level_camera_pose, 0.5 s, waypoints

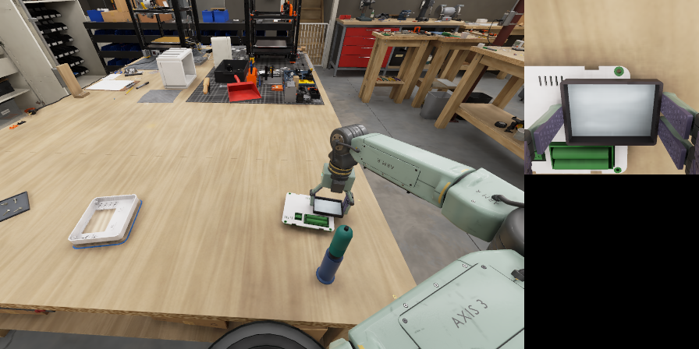R 217 530 452, 0 100 -2, 98 0 -22, 93. Base. Camera 567, 0 66 75, 100 0 0
R554632363500600498598500478093 B500500500

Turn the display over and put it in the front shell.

R541622362500600499600500492083
